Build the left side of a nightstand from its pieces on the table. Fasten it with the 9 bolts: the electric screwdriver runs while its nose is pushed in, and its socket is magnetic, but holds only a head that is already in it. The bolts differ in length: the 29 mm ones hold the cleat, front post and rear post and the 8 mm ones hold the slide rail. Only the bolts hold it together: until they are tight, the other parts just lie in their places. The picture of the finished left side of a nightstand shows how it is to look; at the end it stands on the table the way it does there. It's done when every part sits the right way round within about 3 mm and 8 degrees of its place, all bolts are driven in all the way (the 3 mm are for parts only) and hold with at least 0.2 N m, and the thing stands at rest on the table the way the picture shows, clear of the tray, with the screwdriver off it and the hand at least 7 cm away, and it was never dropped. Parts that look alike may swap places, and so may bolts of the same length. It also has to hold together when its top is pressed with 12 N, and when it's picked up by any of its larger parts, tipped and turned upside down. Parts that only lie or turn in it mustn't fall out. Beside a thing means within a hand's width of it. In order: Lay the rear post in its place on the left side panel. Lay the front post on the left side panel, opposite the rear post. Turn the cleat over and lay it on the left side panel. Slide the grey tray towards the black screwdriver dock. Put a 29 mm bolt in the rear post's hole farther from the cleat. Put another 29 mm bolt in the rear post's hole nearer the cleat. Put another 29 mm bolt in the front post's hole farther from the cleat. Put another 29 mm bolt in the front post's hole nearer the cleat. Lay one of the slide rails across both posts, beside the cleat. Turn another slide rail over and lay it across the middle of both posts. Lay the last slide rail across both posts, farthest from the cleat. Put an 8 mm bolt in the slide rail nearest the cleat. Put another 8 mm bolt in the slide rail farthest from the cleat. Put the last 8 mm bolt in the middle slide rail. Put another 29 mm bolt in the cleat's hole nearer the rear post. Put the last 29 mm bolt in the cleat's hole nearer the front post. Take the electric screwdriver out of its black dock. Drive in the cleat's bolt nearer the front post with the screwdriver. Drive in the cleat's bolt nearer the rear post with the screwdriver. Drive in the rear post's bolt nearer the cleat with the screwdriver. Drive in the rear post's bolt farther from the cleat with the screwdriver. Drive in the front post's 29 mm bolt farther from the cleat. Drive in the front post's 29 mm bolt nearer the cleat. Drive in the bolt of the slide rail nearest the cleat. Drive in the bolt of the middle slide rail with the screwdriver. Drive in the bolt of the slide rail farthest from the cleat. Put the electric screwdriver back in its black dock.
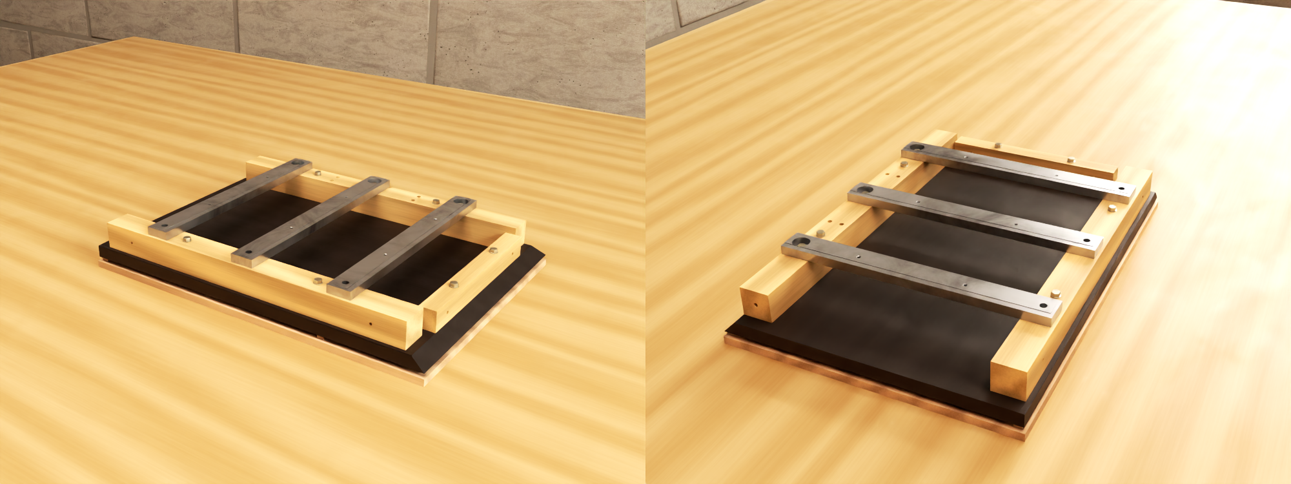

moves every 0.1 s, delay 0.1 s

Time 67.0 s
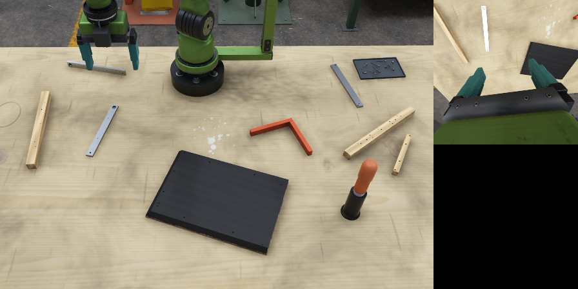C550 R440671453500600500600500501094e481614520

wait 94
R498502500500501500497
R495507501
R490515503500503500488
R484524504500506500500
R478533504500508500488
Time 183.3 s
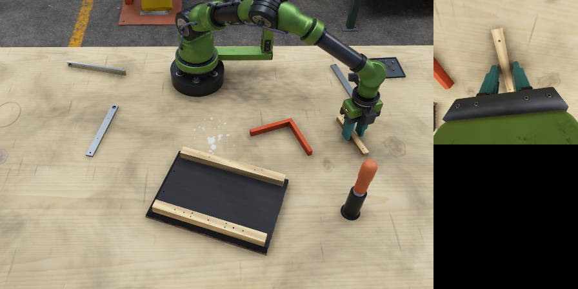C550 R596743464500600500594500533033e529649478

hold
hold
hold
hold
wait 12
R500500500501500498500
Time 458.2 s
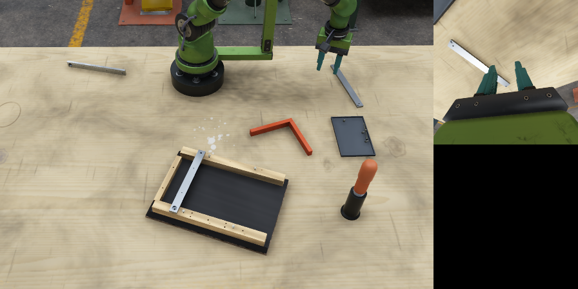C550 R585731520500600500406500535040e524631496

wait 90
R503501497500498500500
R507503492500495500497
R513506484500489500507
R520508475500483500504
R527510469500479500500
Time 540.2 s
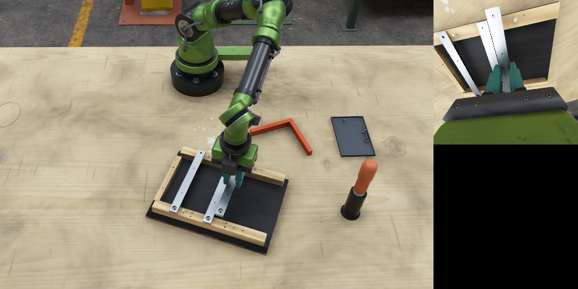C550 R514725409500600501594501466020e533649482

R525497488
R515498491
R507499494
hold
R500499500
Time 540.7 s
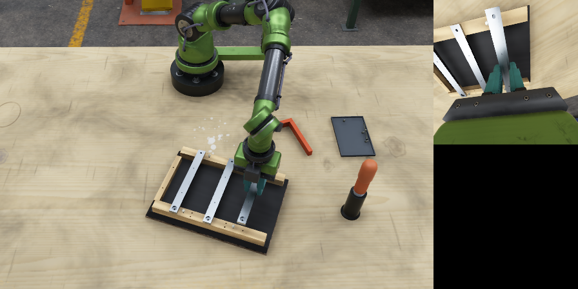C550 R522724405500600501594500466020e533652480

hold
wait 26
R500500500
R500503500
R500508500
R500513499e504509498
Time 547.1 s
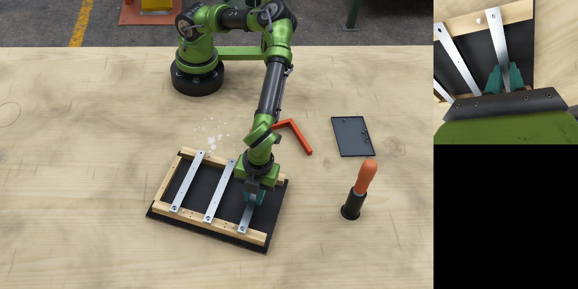C550 R522734404500600500594500466020e535657478

R500502501
R500502501
hold
hold
hold
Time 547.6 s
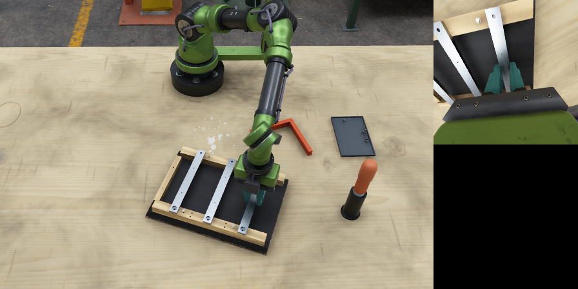C550 R523735404500600500594500467020e535657478

hold
hold
hold
hold
hold
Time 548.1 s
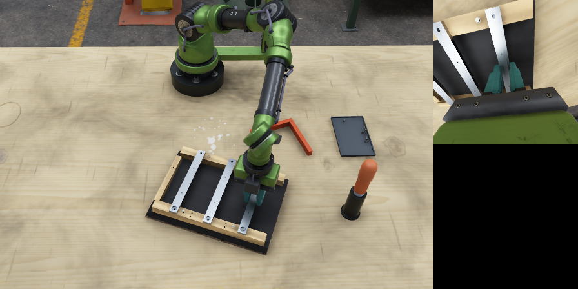C550 R523735404500600500594500467020e535657478

hold
hold
hold
hold
hold
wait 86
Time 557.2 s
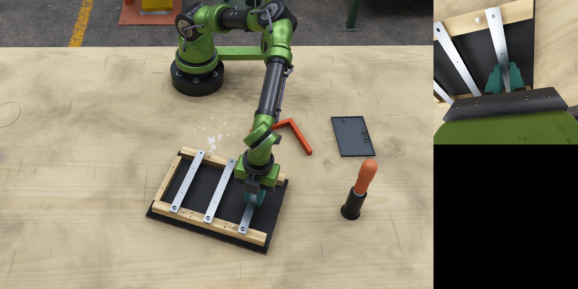C550 R523735404500600500594500467020e535657478

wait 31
R500502500500500500514
R500502500500500500513
hold
hold
hold
R500500500
hold
R500497500
R499493500
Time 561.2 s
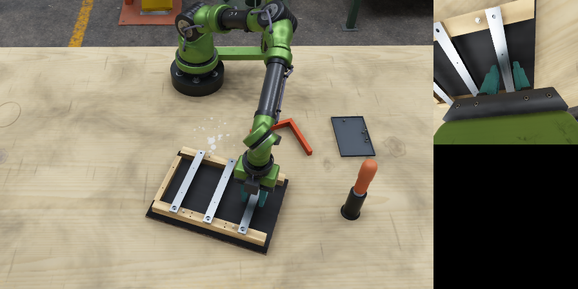C550 R522735404500600500594500467033e535657478

R500486502500499500500
R502480504500496500500
R509478510500489500500
R517479516500482500500
R526482524501473500500e498474523
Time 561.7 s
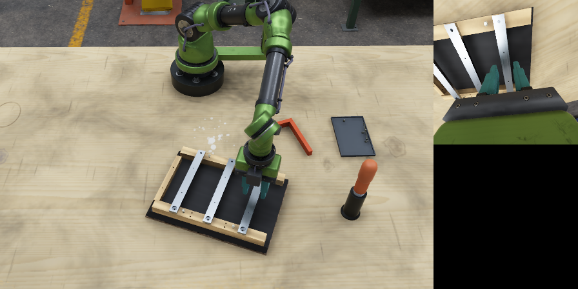C550 R524727406500600500597500474033e535652481

R532485530501467500503e490467526
R535488533500464500500e481463524
R534489534500462500493e475465520
R534491533500462500500e473472514
R533493532500462500482e475478508
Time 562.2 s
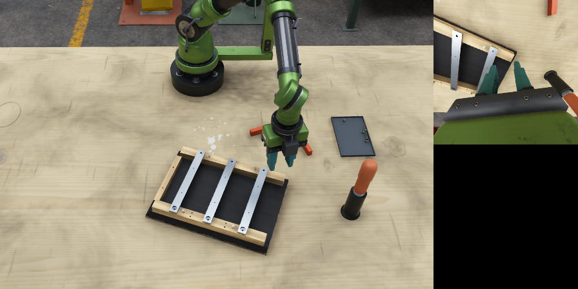C550 R540720422500600500594500533036e528635494

R532495533501462500500e479484506
R531496534501462500478
R530497534500462500500e490492507
R531498533500462500500
R530500532500463500500
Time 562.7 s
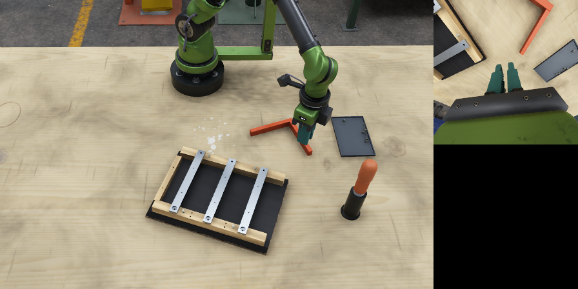C550 R558717441500600500544500590013e517626499

R530503532500462500500e500499502
R530506531501462500500
R530508531501463500500
R531512532500462500500
R531516531500462500500e510508495
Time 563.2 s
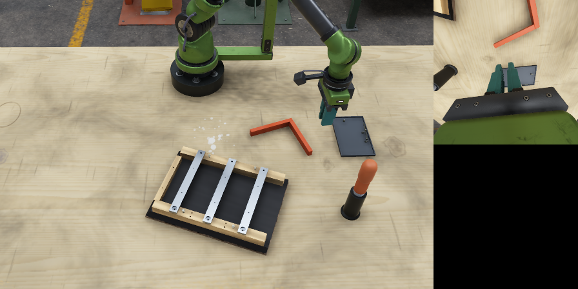C550 R573719457500600500482499598013e519626500

R531520531500462500500
R530522530500463499500
R527522530500466499500e515513494
R524521527500470500500
R518515521500478500500e511512494
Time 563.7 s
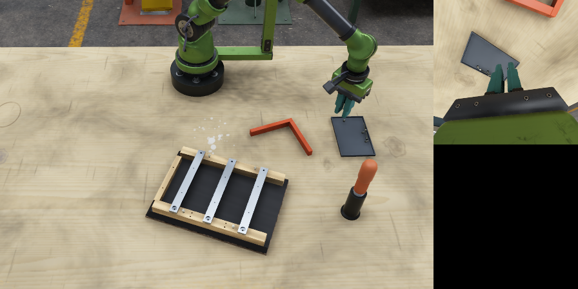C550 R590730475500600500420500560013e528634497

R511510514500487500500
R505505505500494499500
hold
hold
hold
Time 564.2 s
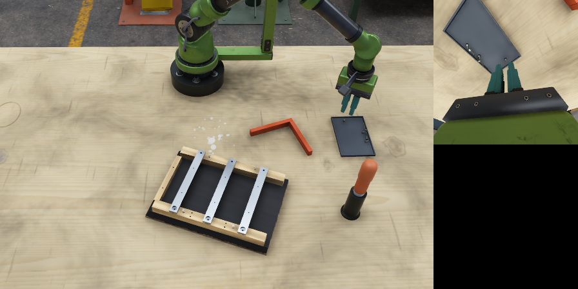C550 R594734479500600500411500545013e530636496

hold
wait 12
R499503499
R498507496
R496513492
R494517490
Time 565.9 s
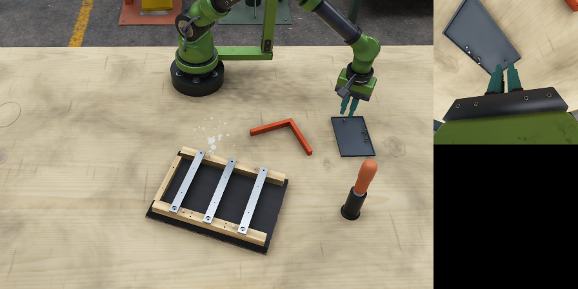C550 R593737478500600500411500545013e530637494

R495516490
R496512493
R498509497500499500500
R499506499
R500504500
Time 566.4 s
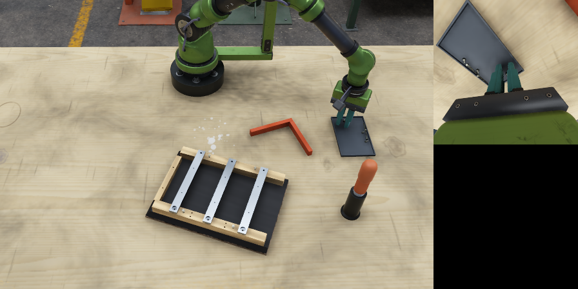C550 R591743475500600500410500544013e531639492

R500503500
R500503500
hold
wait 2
R500500501
hold
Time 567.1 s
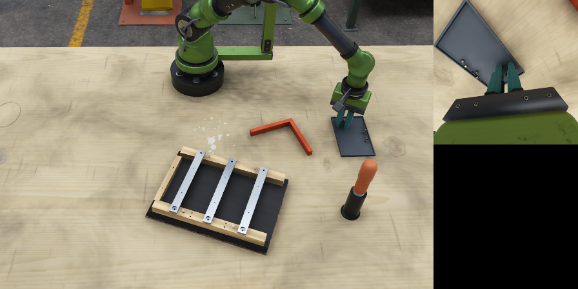C550 R592744475500600500410500544013e532640491

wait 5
R500500500500500500487
hold
hold
hold
hold
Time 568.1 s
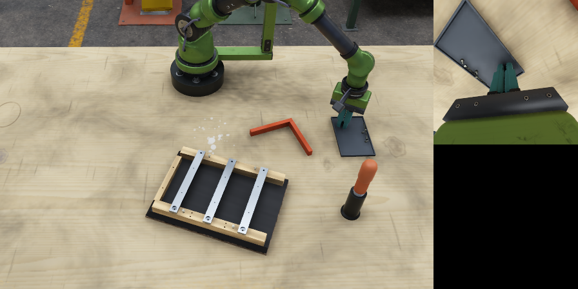C550 R592744475500600500410500544006e532640492

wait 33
R500497499
R500493499
R499486499500501500500
R498481498499504501500
R492479495498510502500
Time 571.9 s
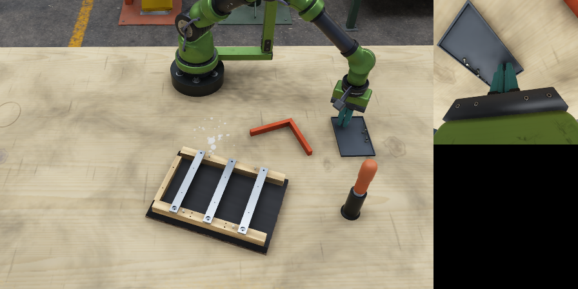C550 R591740475500600500411500546006e530637493

R484479491497516502500
R476482486496523504500
R471486482495529505500
R468489481494533507500
R466489482495535508500e493494503
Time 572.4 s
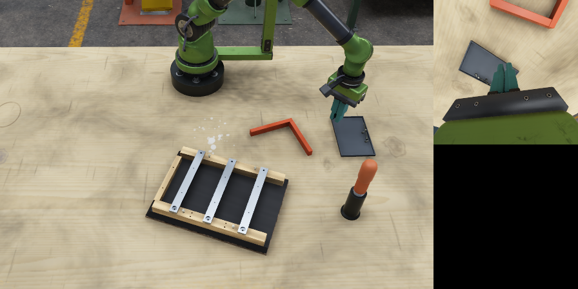C550 R580731468493600494436500576006e525631498

R466488482496535509500
R466488481497535509500
R466489483498535509500
R466490484499536509500
R467491485500535509500
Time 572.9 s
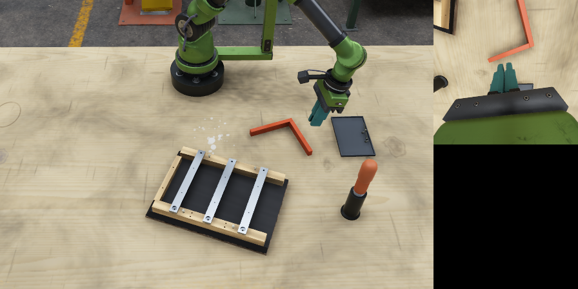C550 R562725458474596499496499600006e522630496

R468492485502535509500
R470494487503535509500
R472496488504535509500
R474497488505535508500
R475498487506535507500
